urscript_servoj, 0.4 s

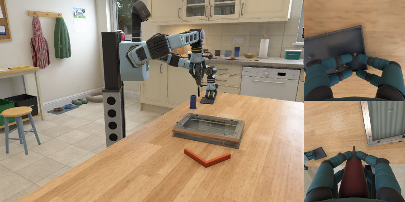R joints 121 66 -103 122 -72 87 4, 410 -217 254, 11 13 -99, -62 -77 -16, 7, tips 19 -12 129, 19 11 129, -19 11 129, -19 -12 129. L joints 69 29 -82 64 74 -76 -85, 585 187 -3, 7 -4 -100, 50 86 0, 7, tips 19 12 109, 19 -12 109, -19 -12 109, -19 11 108. Torso joints 635. Base. Camera 198 -1501 485, -4 96 -28, 100 3 -1
servoj([2.1176, 1.1501, -1.8032, 2.1210, -1.2594, 1.5211, 0.0691]) # right
rq_move(239) # right
set_thumb([0.019, -0.012, 0.129]) # right
set_index([0.019, 0.011, 0.129]) # right
set_middle([-0.019, 0.011, 0.129]) # right
set_ring([-0.019, -0.012, 0.129]) # right
servoj([1.2060, 0.5080, -1.4259, 1.1194, 1.2901, -1.3203, -1.4864]) # left
rq_move(239) # left
set_thumb([0.019, 0.012, 0.109]) # left
set_index([0.019, -0.012, 0.109]) # left
set_middle([-0.019, -0.012, 0.109]) # left
set_ring([-0.019, 0.011, 0.108]) # left
set_torso([0.635])
set_base([0.000, 0.000, 0.0000])

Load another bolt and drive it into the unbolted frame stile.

servoj([2.0695, 0.8848, -1.7413, 1.9649, -1.2042, 1.4138, -0.0809]) # right
rq_move(255) # right
set_thumb([0.018, -0.001, 0.124]) # right
set_index([0.021, -0.008, 0.119]) # right
set_middle([-0.017, -0.005, 0.120]) # right
set_ring([-0.017, 0.007, 0.119]) # right
servoj([1.1967, 0.5041, -1.4276, 1.1081, 1.2900, -1.3083, -1.4911]) # left
rq_move(230) # left
set_thumb([0.019, 0.013, 0.110]) # left
set_index([0.019, -0.013, 0.110]) # left
set_ring([-0.019, 0.015, 0.113]) # left
set_torso([0.637])
set_base([0.000, 0.000, -0.0002])
